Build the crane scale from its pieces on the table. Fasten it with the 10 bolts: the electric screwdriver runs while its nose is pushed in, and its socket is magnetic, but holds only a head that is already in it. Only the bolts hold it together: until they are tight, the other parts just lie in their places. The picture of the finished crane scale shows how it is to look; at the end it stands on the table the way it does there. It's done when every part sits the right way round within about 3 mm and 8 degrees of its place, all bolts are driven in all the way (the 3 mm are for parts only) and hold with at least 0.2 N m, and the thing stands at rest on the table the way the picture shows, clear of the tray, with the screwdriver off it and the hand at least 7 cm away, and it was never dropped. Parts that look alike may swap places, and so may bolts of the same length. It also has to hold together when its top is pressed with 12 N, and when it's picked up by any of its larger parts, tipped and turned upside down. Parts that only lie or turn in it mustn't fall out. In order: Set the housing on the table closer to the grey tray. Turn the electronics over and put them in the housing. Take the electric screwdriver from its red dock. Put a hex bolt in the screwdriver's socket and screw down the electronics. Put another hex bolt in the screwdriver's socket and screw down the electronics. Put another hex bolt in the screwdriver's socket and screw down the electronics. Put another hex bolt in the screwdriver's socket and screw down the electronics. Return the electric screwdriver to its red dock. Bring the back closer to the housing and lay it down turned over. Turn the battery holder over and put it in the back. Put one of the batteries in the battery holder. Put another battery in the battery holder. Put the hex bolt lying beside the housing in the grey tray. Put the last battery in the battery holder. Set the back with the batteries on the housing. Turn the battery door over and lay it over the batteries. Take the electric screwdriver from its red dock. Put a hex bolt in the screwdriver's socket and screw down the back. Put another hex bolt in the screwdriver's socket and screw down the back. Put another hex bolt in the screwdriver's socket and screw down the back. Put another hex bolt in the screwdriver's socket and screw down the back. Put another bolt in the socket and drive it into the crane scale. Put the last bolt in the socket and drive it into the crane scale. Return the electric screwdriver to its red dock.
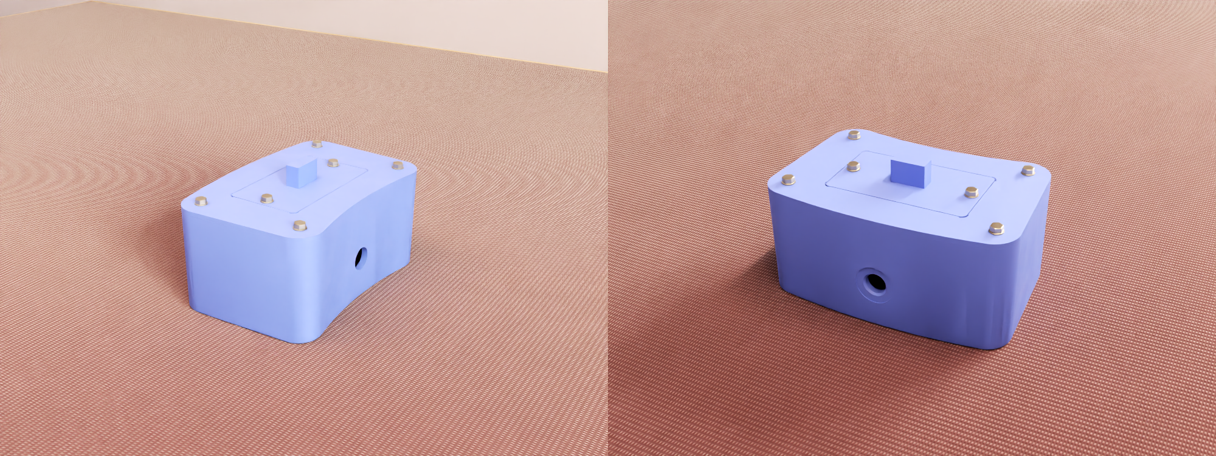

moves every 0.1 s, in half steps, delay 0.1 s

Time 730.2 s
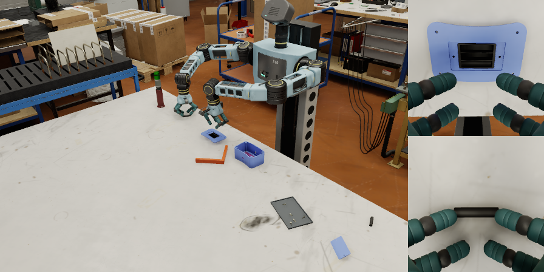C531 R457735705502599489403499477033t519476610i519524610m481515608r481486608e488666777 L499720640508600506441500581035t519526610i519474610m481475610r481526610e566662606

Rt500503498
hold
Rm500498500r500502500
Ri500495498
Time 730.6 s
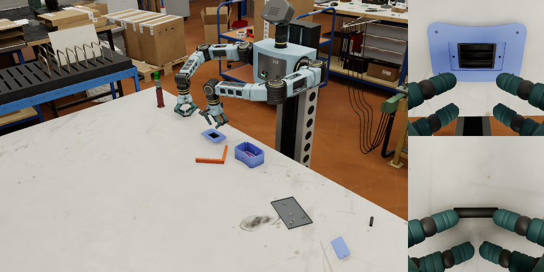C531 R457735705502599489403499477030t519477609i519523609m481510607r481491606e488666777 L499720640508600506441500581035t519526610i519474610m481475610r481526610e566662606

R504494499
R504490499
R504486499
R504484501
R502480500
